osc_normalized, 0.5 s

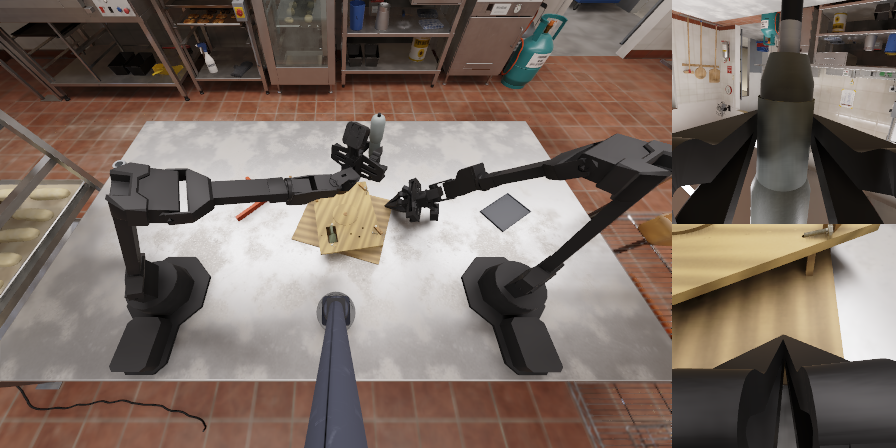R 343 -179 779, 17 73 -67, 97 -23 -1, 0. L 397 -107 989, 80 -58 -13, 58 81 -2, 29. Head 0 60. Camera -93 0 1412, 50 0 -87, 0 -100 0

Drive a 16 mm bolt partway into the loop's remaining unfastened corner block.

[0.000, 0.000, 0.000, 0.000, 0.000, 0.000, 1.00, -0.085, -0.003, -0.038, 0.036, 0.020, -0.224, 0.42, 0.000, 0.000]
